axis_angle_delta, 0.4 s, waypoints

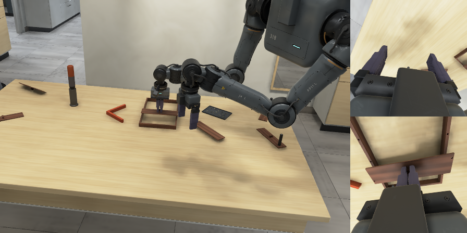R 391 -490 65, 0 0 -100, -89 46 0, 7. L 461 -47 252, 0 0 -100, 0 -100 0, 94. Base. Camera 1013 965 893, -39 -79 -48, -91 41 6

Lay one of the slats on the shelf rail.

right position: 0.6 0.9 -1.8; rotation: 0.12 -0.93 0.34 0.2; gripper: 0.0
left position: 0.0 0.0 0.0
